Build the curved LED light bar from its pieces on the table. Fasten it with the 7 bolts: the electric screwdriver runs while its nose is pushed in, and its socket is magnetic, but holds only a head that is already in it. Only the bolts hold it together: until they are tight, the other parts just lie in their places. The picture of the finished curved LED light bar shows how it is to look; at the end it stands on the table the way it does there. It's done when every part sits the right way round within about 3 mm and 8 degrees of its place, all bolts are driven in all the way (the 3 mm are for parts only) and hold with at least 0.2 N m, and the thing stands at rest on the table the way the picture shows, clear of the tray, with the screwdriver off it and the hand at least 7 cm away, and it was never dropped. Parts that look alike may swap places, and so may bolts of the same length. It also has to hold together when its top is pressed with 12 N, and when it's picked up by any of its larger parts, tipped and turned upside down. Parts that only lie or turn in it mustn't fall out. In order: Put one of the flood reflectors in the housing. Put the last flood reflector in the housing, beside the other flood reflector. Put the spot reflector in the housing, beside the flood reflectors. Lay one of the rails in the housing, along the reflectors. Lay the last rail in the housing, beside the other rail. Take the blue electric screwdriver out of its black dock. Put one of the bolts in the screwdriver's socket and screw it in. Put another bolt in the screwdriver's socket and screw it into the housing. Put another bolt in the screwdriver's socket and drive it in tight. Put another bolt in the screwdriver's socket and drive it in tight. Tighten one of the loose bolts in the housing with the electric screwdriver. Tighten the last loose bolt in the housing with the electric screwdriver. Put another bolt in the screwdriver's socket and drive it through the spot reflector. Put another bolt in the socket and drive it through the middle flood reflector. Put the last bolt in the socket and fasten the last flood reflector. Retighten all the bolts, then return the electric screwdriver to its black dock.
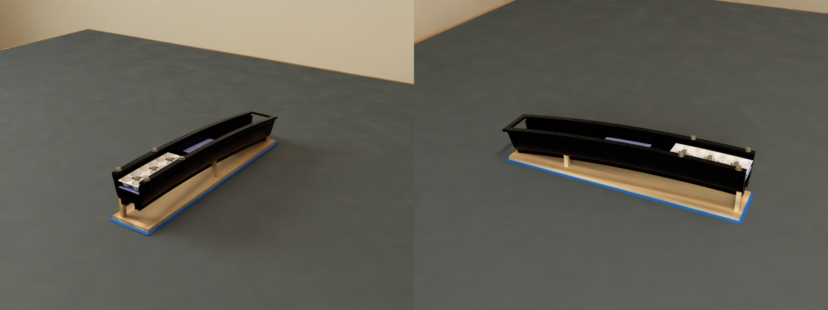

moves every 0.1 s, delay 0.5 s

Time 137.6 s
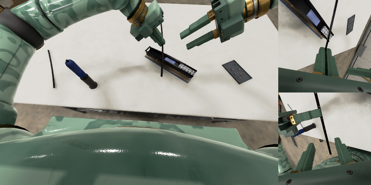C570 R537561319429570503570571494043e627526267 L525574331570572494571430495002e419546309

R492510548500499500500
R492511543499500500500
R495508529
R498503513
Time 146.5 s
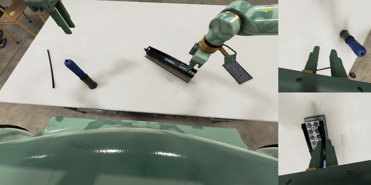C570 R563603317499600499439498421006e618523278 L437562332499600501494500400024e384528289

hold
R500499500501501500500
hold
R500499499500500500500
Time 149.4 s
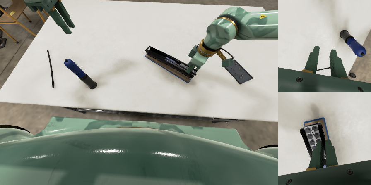C570 R563605317500600500437500422006e618523278 L437562332499600500494500400024e384528288

R500502500
R500502500
R500502500
R500502499e501505499
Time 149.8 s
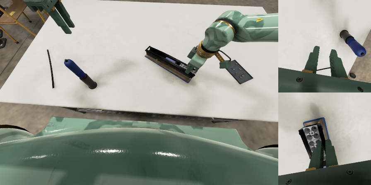C570 R563606317500600500437500423006e618524278 L437562332499600500494500400024e384528288

R500499500e500500500
R500499499
hold
hold
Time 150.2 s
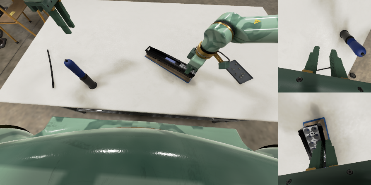C570 R563607317500600501437500423006e618525278 L437562332499600501494500400024e384528288

hold
R500500500
hold
R499499499
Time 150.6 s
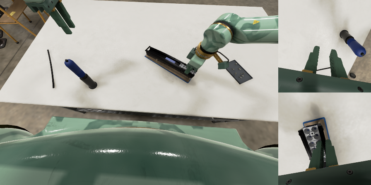C570 R563607317500600500437500423006e618525278 L437562332499600500494500400024e384528288

Re501504499
hold
R500499500
hold
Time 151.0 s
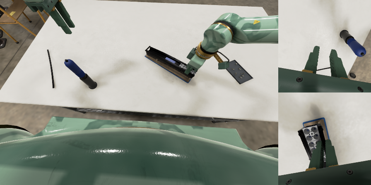C570 R563607317500600500437500423006e618525278 L437562332499600501494500400024e384528288

hold
hold
hold
hold
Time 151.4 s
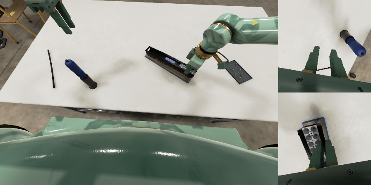C570 R563608317500600500437500423006e619527279 L437563333499600500494500400024e384528289

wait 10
R500499500500500500514
R500499500500500500508
hold
R500500499
hold
R500499499
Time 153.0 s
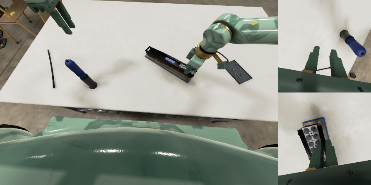C570 R563608317500600500437500423020e619526278 L437563333499600500494500400024e384528289

R500497499500500500509
R499493498
R497489496500500500533
R494486493
R492483490500500500531
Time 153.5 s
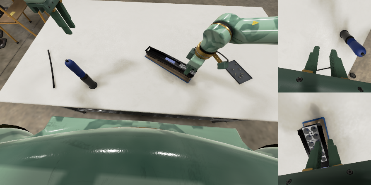C570 R563608317500600500437500423014e619526278 L437563333499600500494500400024e384528289

R492483490
R493485491
R494489493
R496492495
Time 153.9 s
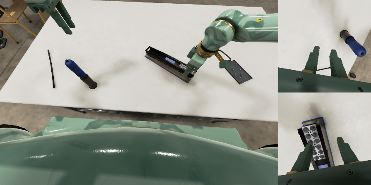C570 R561603315500600500437500423070e619525278 L437563333499600500494500400024e384528289

R498495497
hold
hold
hold
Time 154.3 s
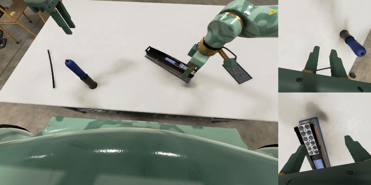C570 R558597312500600501437501422084e619522277 L437563333499600500494500400024e384528289

hold
hold
hold
hold
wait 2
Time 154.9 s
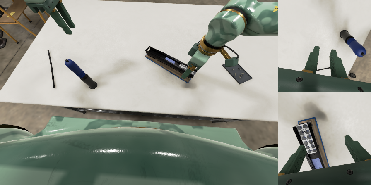C570 R558596312500600500437500422084e619521277 L437563333499600500494500400024e384528289

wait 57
R501498500500498500500 L498501499500501500500
R503495501500494500500 L493504498500503500500
R506489502500488500500 L486508496500507500506
R509482504500479500500 L476513494500512500500
R512475506500472500500 L468518492500517500507
R515470508500465499500 L460523490500520500500
R517466509500461499500 L456525489500522500506
R518465510500459499500e501480488 L454525489500523500500
R519465510500460500500 L454525490500523500506
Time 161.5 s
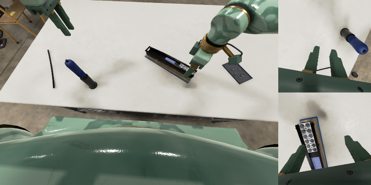C570 R560593312500600500447500415084e620519275 L433565332499600500486500401030e380532285

R519466510499461499500 L454526491500523501500
R518467510499462499500 L454525491501524501506
R515471509500465499500 L454525489500524500500
R512477507500473500500 L455524489500523500506
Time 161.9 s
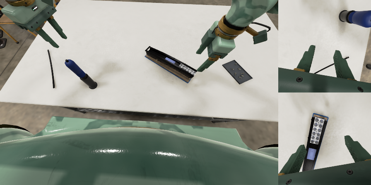C570 R567580316500600501497501400084e622512269 L416575328499600501458500409041e371539272

R507487504500486500500 L458523490500521500500
L465520491501518501500
L473515493501514501500
L482509495500509500500
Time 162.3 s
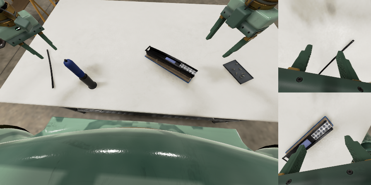C570 R575565320499600500550501414084e622505265 L397585323499600501430500429053e365540257

L492504498500504500500
hold
hold
hold
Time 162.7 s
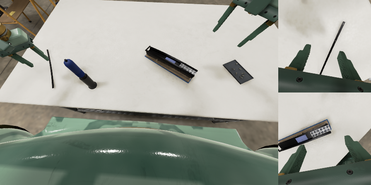C570 R578561322499600500565501424084e621504265 L380594319500600501413500451059e363537249

hold
hold
hold
hold
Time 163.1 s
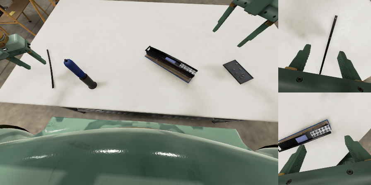C570 R577561322499600500565501424084e621504265 L377596318500600501410500456059e363537248

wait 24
L499501500
L497504502
L494508506500500500486
L490515512
L486521518500500500472
L483526523
L482528524501500500487
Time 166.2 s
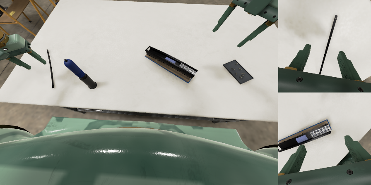C570 R577561322499600500565501424084e621504265 L376597319500600501410500456059e363537248

L483528521
L485525517501500501500
L489521512
L493518507
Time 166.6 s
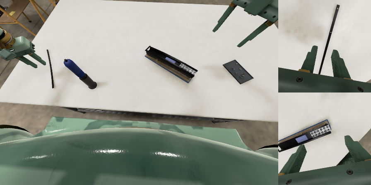C570 R577561322499600500565501424084e621504265 L371605326500600500410500456031e365542255

L497515503
L499513500
L500510499
L500507499
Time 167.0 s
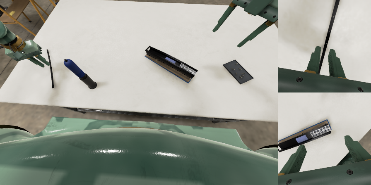C570 R577561322499600500565501424084e621504265 L365616333500600501410500456018e368549262

L500504500
hold
hold
L500501500500500500491
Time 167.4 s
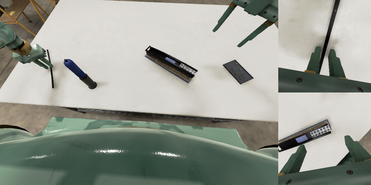C570 R577561322499600500565501424084e621504265 L364622334500600501410500456018e369552264

hold
hold
hold
L500501499500500500491
hold
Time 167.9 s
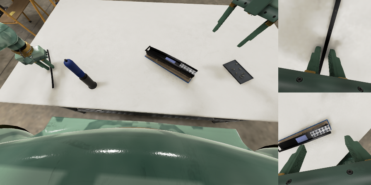C570 R577561322499600500565501424084e621504265 L364623334500600501410500456017e369552264

hold
hold
hold
hold
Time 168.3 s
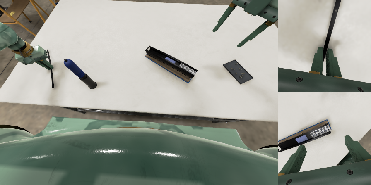C570 R577561322499600500565501424084e621504265 L364623334500600501410500456006e369552264

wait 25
R498500500500501501500 L500500499
R496499502500505503500 L500497500
R492499504500510506497 L501492500
R488498507500517511507 L502486500500499499500
R483498509498523516500e504510502 L507481500500496498500
R480497512496528520500 L516476500499491495500
R477496515494532522495 L526472501498486492500
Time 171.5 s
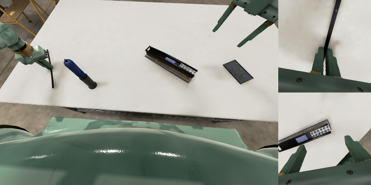C570 R577561322498600500564501423084e621504265 L364623334500600501410500456006e369552264

R477497515491532523500 L536471502497481488500
R477496515488531524497 L543470503495477486500
R477495514486530524500 L547470502494475485500
R476495514483529524500 L549469503492474484500
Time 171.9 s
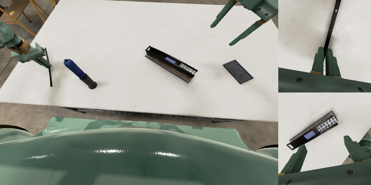C570 R570561326477597501534509407081e623509267 L368616335503600501413503450006e369550264

R476495515481527525500 L549469503490474483500
R476495515479525525495e499515507 L549468504489474483500
R477494515477523525500 L550467504488475484500e503494509
R477493514476521524500 L551467503486476484500
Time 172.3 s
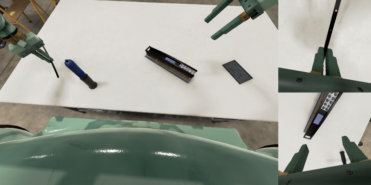C570 R560559333448585503488496401073e624516269 L385604336521598500434513426006e369547265

R478493514474519525500 L551466502485477484500
R478493514472516525495 L551466502484478484500
R478492514471514525500 L550466504482478484500
R479492513471512525500 L550467505481479484500
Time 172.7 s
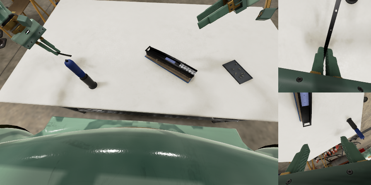C570 R549556339423563504461458418068e623522272 L405590337543590497470512405006e370545268

R480493512471509524500 L551470503480480484500
R482493511472506523496 L551473500479482484500
R485494510476503520500 L552477497478483484500e506501509
R490496507482502515500 L554481495477484484500
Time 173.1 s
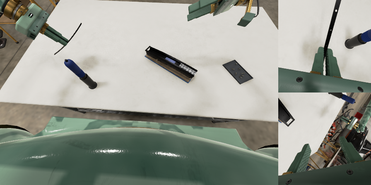C570 R542553345408539505465422448063e621530276 L424578339560580496499496400006e372544273

R495498503491501507500 L554484493476485485500
L555486492475487485500
L556486492475488485500
L557487493474489485500e517524514
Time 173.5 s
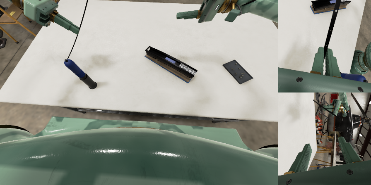C570 R534550350401509506491401489059e616538281 L445566340577563494522464409006e375544277

L556487492473491485500e522533514
L554488492473493485500e525537513
L553488491473494485500e529538513
L552489491474495486500
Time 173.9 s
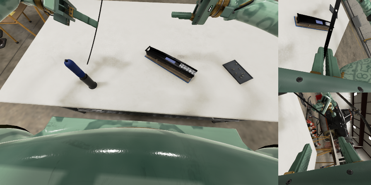C570 R532550352400500506500400501059e615540282 L471559337591540492527427437006e379548282

L546489491476497487500
L535490493481498490500e523519507
L519495496490499494500
hold
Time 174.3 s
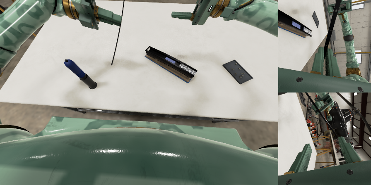C570 R532550352400500506500400501059e615540282 L491554335598520491516406469006e390562288

hold
L500499499500500500500
L500499499
hold
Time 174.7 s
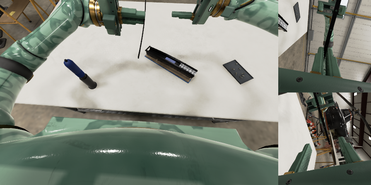C570 R532549352400500506500400501059e615540282 L508550331600502491502400500006e399569291

hold
hold
hold
hold
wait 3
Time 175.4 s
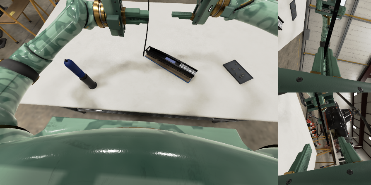C570 R532550352400500506500400501059e615540282 L508550332600501491501400501006e399569291

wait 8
R500499500
R495499502
R488499505500499500477
R478499510500497500500
R470499513500496500478
R466499514500496500500
R466499514500497500500
R476499509500498501500
R490499503
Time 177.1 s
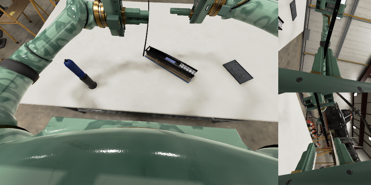C570 R527549354400500504500400501036e611540286 L508550332600501491501400501006e399569291

hold
hold
hold
hold
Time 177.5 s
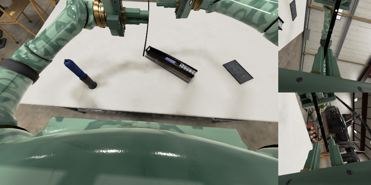C570 R514549360400500499500400501020e599541294 L509550332600501491501400501006e399569291

hold
hold
hold
hold
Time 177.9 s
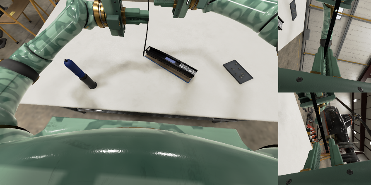C570 R514549360400499499501400501020e599541294 L508550332600501491501400501006e399569291

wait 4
R499499499
R497499499
R494500499
R491500499500500499500
R490499499
R489499499
R491500499
R494500499
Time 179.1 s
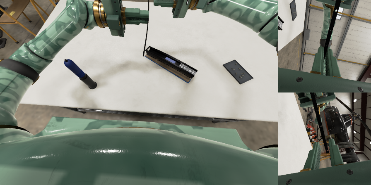C570 R513549360400499499501400501020e598541295 L508550332600501491501400501006e399569291

R497499499
hold
hold
R500499500500501500480
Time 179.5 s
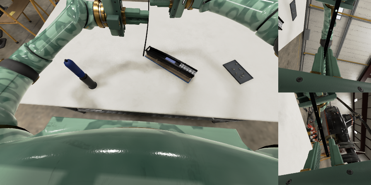C570 R509549360400500499500400501020e596541296 L508550332600501491501400501006e399569291

hold
hold
hold
hold
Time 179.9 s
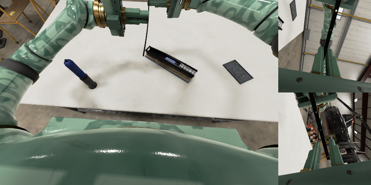C570 R508549360400500499500400501020e596541296 L508550332600501491501400501006e399569291

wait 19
L500500499500500500518
hold
hold
hold
hold
L497499500
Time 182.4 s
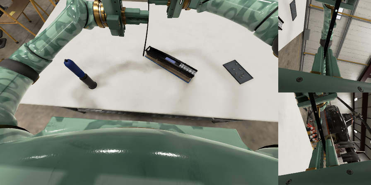C570 R508549360400500500500400501006e596541296 L508550332600501491501400501006e399569291

R501499499 L493499500
R502499499 L486499500501500501500
R504499499 L479499500502500501500
R507498499502499499500 L473501501506500505500e487498490
R510495498504499498500 L469504501511501510500
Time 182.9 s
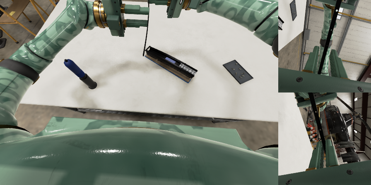C570 R508549360400500500500400501006e596541296 L508550332600501491501400501024e398569291

R511489497509500497500 L466506500518502516500
R511483496515500495500 L466507499524504521500
R510474496521498492500 L466509499527508524500
R509467496526497489500 L465509499528511526500
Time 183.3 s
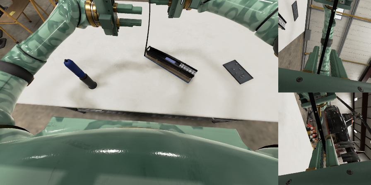C570 R510549360400501500499400500006e597541295 L500550332600504492504400497024e394569288

R508464495529496488500 L464509500528513527500
R508463494530495488500 L463508499526515528500
R511466493530493488500 L462507499524518528500
R514471490530491488500 L461507500523521528500
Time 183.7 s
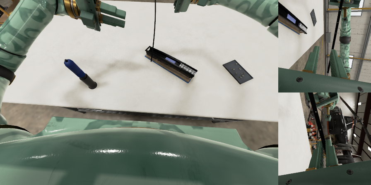C570 R515541358401510500490404475006e601535294 L484554332592539492532414460024e386559286

R520480487529490488500 L461507500520523528500
R525487483529489488500 L460505499518524528500
R530495480528488488500 L460504498515526528500e501475504
R532499478528487488500 L460504499513527529500
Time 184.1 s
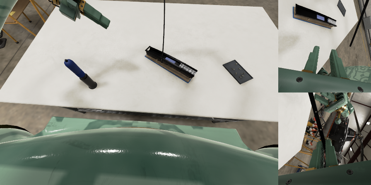C570 R518528356403526500480423439006e603522291 L470557332572569494546447429024e383548287

R534502477527485488500e519490479 L463503500509526527500
R534503476526484488500 L468502501506523524500
R534503475525483487500 L476501501504518518500
R535505477525482487500 L484503500502512512500e500488502
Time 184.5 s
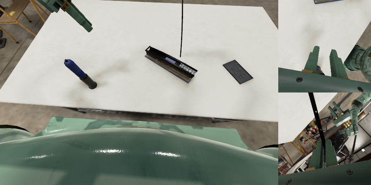C570 R528522349409542500481460411006e608515286 L453560331538593497530485406024e383539288

R534504479524480487500e514496481 L492501501500506507500
R533506478523479487500
R529508479522478488500
R524518483521478488500
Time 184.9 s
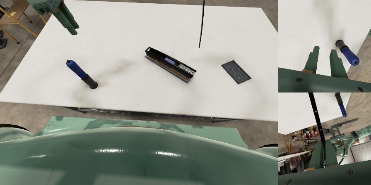C570 R545526340419559501502505400006e616514278 L438563333503600501497501400024e384534289

R517527491520477488500
R511534495519476487500
R507538495518475487500
R505540496518474488500
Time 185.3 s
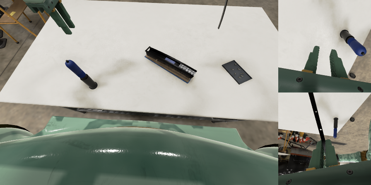C570 R558529331431572501534534413006e622513270 L437563333499600500494500400024e384530289

R506542497517473488500
R506542497515473488500
R506542497514473488500e500504502
R506542497513473488500
